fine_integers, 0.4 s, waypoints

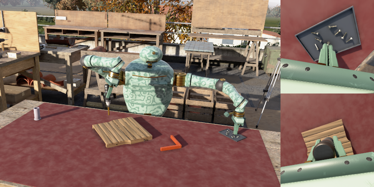R 529 -284 262, 13 -30 -94, -94 -35 -1, 32. L 542 562 25, 0 -1 -100, -100 9 0, 2. Base. Camera 2092 -129 826, -94 3 -33, 2 100 3
52940,-28376,26186,24098,-16732,4169,3182,54235,56179,2456,21196,-23163,86,170,0,0,0

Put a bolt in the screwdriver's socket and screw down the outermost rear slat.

53930,-22144,25790,21630,-21243,1678,0,54373,51079,5292,21152,-22297,1298,0,-6,1,1
